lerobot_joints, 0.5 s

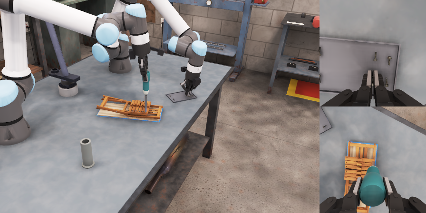R joints 28 9 100 118 90 3, 497 -28 235, 12 7 -99, 43 -90 -1, 34. L joints 2 26 106 122 96 150, 591 289 30, -17 11 -98, 55 84 0, 2. Camera 1077 -1069 772, -38 78 -51, 89 45 3
{"right_j1.pos": 28.5, "right_j2.pos": 8.6, "right_j3.pos": 100.2, "right_j4.pos": 117.9, "right_j5.pos": 89.6, "right_j6.pos": 3.0, "right_grip.pos": 40, "left_j1.pos": 2.3, "left_j2.pos": 26.2, "left_j3.pos": 105.7, "left_j4.pos": 122.1, "left_j5.pos": 95.9, "left_j6.pos": 149.6, "left_grip.pos": 2}

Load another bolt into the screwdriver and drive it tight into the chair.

{"right_j1.pos": 28.5, "right_j2.pos": 8.7, "right_j3.pos": 100.6, "right_j4.pos": 118.3, "right_j5.pos": 89.7, "right_j6.pos": 3.0, "right_grip.pos": 0, "left_j1.pos": 2.3, "left_j2.pos": 26.2, "left_j3.pos": 105.6, "left_j4.pos": 121.8, "left_j5.pos": 96.0, "left_j6.pos": 149.7, "left_grip.pos": 0}
